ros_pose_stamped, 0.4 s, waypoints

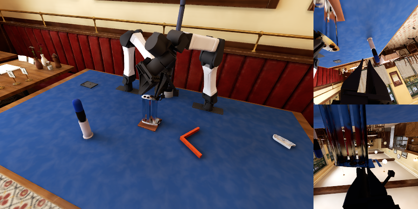R 340 29 190, 99 5 -9, -6 99 -13, 6. L 432 -1 250, 23 -66 -72, 92 -10 39, 14. Camera 900 226 560, -77 -26 -58, -35 94 4
right_pose: {position: {x: 0.3402, y: 0.0285, z: 0.1902}, orientation: {x: -0.069, y: 0.737, z: -0.029, w: 0.672}}
right_gripper: {position: 0.0059}
left_pose: {position: {x: 0.4321, y: -0.0011, z: 0.2499}, orientation: {x: 0.732, y: 0.568, z: -0.118, w: 0.358}}
left_gripper: {position: 0.0144}

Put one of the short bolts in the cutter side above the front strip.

right_pose: {position: {x: 0.3401, y: 0.0285, z: 0.1881}, orientation: {x: -0.067, y: 0.736, z: -0.026, w: 0.673}}
right_gripper: {position: 0.0025}
left_gripper: {position: 0.0140}
